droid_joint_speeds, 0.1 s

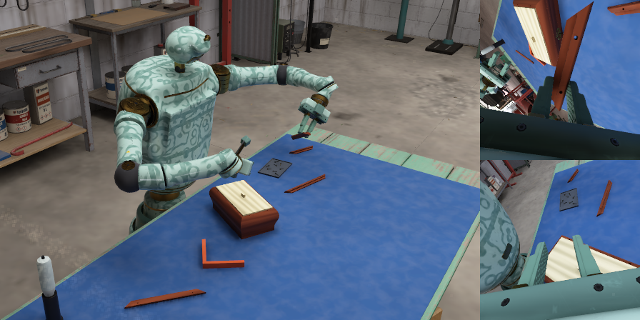R joints 80 52 -72 107 156 -75 -38, 432 -87 233, -29 85 -44, 96 24 -16, 36. L joints 92 65 -75 97 155 -85 9, 504 231 253, -1 -76 -65, 68 47 -56, 20. Torso joints 257. Base. Camera 1326 -1475 1087, -48 75 -45, 83 55 2

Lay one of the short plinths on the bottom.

[-1.03, 0.17, 0.85, 0.14, 0.14, 0.47, 0.10, 0.67, -0.42, -0.16, 0.20, 0.35, 0.06, 0.82, -0.63, 0.88, -0.002, 0.000, 0.000, 0.00]
